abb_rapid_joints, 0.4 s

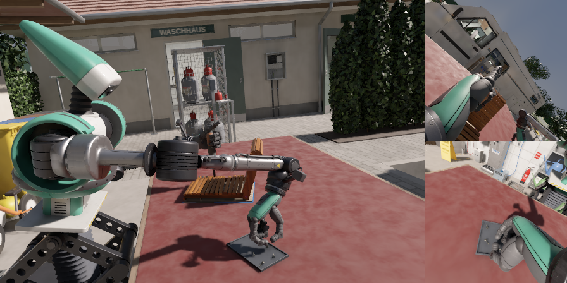R joints 97 20 -106 46 96 -112 -156, 567 -266 25, 9 -30 -95, -99 -14 -5, 0, tips 17 36 106, 18 58 108, 6 43 74, -10 40 66, -21 39 59. L joints -1 38 14 119 119 -31 16, 510 220 224, 24 -97 8, -96 -25 -14, 0, tips 67 -95 79, 21 -45 78, 5 -43 78, -11 -36 73, -28 -43 75. Torso joints 177. Base. Camera 361 -936 481, 11 97 -22, 99 -14 -9
T_ROB_R: MoveAbsJ [97.5,19.6,-106.4,46.5,95.7,-111.7,-155.8], vmax, fine, tool0;
T_ROB_R: g_MoveTo 0.0;
T_ROB_R: Set_thumb [17.4,35.9,106.0];
T_ROB_R: Set_index [18.5,58.4,107.7];
T_ROB_R: Set_middle [6.4,43.2,74.2];
T_ROB_R: Set_ring [-10.0,39.8,65.9];
T_ROB_R: Set_little [-21.5,38.8,59.4];
T_ROB_L: MoveAbsJ [-1.1,37.7,13.9,119.1,118.8,-31.2,16.3], vmax, fine, tool0;
T_ROB_L: g_MoveTo 0.0;
T_ROB_L: Set_thumb [66.6,-95.0,79.4];
T_ROB_L: Set_index [21.5,-45.0,78.4];
T_ROB_L: Set_middle [4.7,-42.6,77.6];
T_ROB_L: Set_ring [-11.1,-35.5,73.3];
T_ROB_L: Set_little [-28.5,-42.6,74.8];
Set_torso [177.2];
Set_base [0.0,0.0,0.0];

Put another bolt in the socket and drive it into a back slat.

T_ROB_R: Set_index [18.5,58.2,107.6];
T_ROB_R: Set_middle [6.3,43.4,73.7];
T_ROB_R: Set_ring [-10.1,39.7,65.9];
T_ROB_R: Set_little [-21.3,38.7,59.5];
T_ROB_L: MoveAbsJ [-1.1,37.1,13.9,119.1,119.1,-31.3,16.4], vmax, fine, tool0;
T_ROB_L: g_MoveTo 0.2;
T_ROB_L: Set_thumb [64.9,-95.8,79.3];
T_ROB_L: Set_index [21.5,-44.5,75.2];
T_ROB_L: Set_middle [4.9,-43.3,74.6];
T_ROB_L: Set_ring [-11.2,-36.1,68.8];
T_ROB_L: Set_little [-28.6,-42.4,73.6];
Set_base [-0.1,-0.1,0.0];
